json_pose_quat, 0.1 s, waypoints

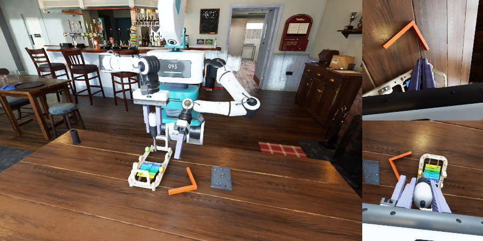R 511 10 290, -1 0 -100, 0 -100 0, 34. L 458 96 124, 63 -8 -78, 78 0 63, 2. Base. Camera 1101 245 644, -88 -18 -45, -20 98 1
{"right": {"position": [0.511, 0.010, 0.290], "rotation": [0.002, -1.000, 0.001, 0.003], "gripper": 0.034}, "left": {"position": [0.458, 0.096, 0.124], "rotation": [0.261, 0.674, 0.659, 0.210], "gripper": 0.002}, "base": [0.000, 0.000, 0.000]}

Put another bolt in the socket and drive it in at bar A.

{"right": {"position": [0.511, 0.009, 0.290], "rotation": [0.000, -1.000, 0.003, 0.003], "gripper": 0.024}, "left": {"position": [0.459, 0.079, 0.129], "rotation": [0.204, 0.825, 0.435, 0.297], "gripper": 0.000}}
